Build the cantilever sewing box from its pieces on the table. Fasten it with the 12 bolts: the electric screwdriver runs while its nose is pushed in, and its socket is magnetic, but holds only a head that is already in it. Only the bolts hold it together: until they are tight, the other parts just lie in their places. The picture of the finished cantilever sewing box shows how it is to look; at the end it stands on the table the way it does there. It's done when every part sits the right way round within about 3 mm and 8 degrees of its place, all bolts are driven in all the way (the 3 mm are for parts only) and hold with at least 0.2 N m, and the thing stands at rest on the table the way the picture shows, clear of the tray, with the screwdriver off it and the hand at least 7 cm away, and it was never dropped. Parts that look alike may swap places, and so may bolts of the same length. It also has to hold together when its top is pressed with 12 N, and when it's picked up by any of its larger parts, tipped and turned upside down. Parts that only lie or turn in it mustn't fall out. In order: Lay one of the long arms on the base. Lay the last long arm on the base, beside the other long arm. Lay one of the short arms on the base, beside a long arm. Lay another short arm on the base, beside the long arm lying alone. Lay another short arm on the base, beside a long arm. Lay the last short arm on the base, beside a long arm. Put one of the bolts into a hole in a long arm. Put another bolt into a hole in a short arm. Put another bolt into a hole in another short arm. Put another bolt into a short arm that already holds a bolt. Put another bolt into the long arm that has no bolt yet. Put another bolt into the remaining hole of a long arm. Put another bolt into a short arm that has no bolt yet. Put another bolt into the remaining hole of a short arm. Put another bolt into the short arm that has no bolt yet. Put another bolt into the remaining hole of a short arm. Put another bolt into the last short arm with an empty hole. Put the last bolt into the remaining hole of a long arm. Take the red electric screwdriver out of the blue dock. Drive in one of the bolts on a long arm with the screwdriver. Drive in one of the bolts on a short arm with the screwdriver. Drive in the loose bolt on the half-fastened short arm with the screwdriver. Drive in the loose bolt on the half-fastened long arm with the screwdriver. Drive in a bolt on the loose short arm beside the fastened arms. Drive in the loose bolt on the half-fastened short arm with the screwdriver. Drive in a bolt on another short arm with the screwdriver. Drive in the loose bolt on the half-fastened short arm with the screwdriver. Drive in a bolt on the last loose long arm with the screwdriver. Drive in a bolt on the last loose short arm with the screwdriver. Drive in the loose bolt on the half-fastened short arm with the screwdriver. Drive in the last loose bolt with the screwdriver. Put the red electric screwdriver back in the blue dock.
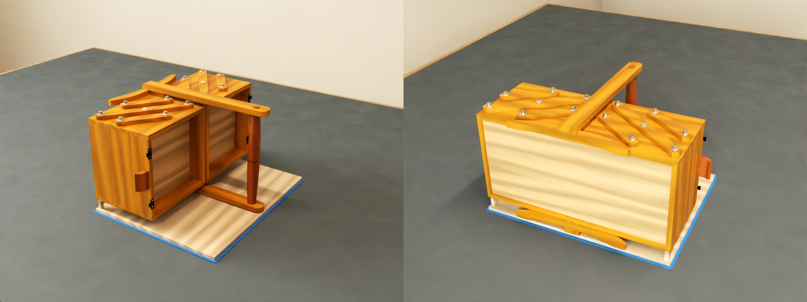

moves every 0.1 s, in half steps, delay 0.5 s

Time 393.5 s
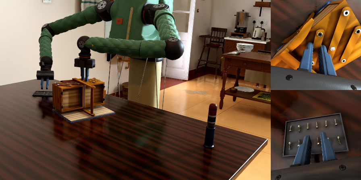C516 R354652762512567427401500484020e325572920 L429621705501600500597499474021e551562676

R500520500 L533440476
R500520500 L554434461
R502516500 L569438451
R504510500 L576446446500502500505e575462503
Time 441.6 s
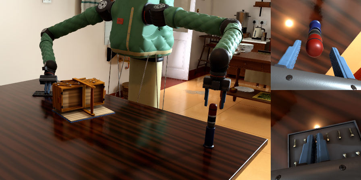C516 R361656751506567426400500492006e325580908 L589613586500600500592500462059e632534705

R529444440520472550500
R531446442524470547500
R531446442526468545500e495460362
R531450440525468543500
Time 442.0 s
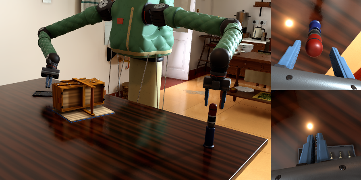C516 R365643742499571430404481481006e322578897 L590613586500600500592500462059e632534705

R531450436527468543500
R535452437531468543500
R534452435533466540500
R534454433533464538500e533432357
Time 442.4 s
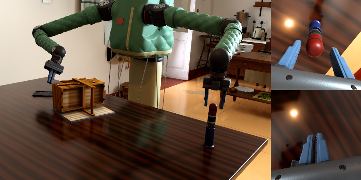C516 R372631729486579440423453457006e319573872 L589613586500600500592500462059e632534705

R532458434535466536500
R534458433536466534500
R534462435538466532500
R534464431540464529500
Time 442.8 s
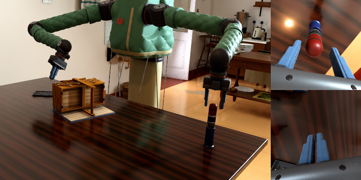C516 R379622715473583451453445431006e320562845 L589613586500600500592500462059e632534705

R536470427540464529500
R536480427539468525500
R536492429535472520500
R533508440526480513500
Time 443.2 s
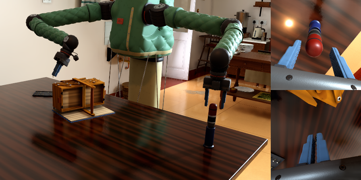C516 R386613700461585465488457410006e327548817 L590613586500600500592500462059e632533705

R525526459513490508500
R515530476504494503500
R505528491500498500500
hold
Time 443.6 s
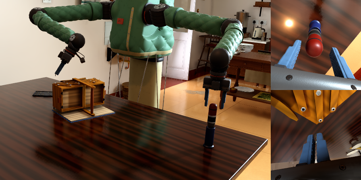C516 R393608685451584479518486403006e341535793 L589613586500600500592500462059e632533705

hold
R500496502
R500498502
hold
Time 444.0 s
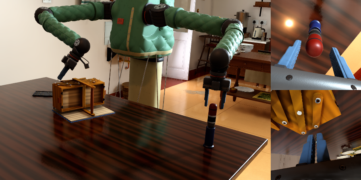C516 R399613674446583485528501404006e352535781 L589613586500600500592500462059e633533706

hold
hold
hold
hold
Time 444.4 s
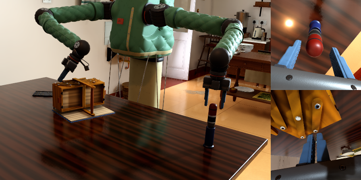C516 R399615674447583484528500404006e353536781 L589613586500600500592500462059e633533706

hold
hold
hold
hold
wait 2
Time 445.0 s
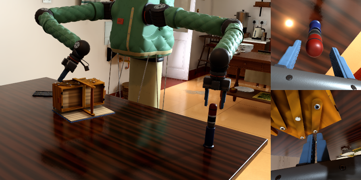C516 R399615674447583484528500404006e353536781 L589613586500600500592500462059e633533706

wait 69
R500500504498500500500
R502502504494498499500
R500504504
R498502502
R500502502
R502500502
hold
R500498500
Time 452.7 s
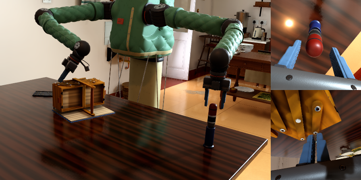C516 R399616674447583482529498404006e352536782 L589613586500600500592500462059e633533706

R500498502
R500498504
R501498506
R499498506
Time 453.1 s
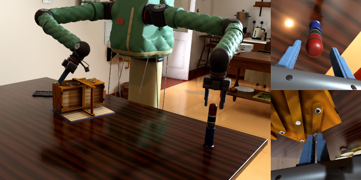C516 R399617674447583482529498404006e352537782 L589613586500600500592500462059e633533706

R498498504
hold
R500498502
R500500502
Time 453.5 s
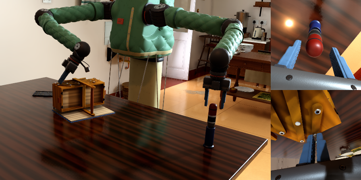C516 R399617674447583482529498404006e352537782 L589613586500600500592500462059e633533706

hold
hold
hold
hold
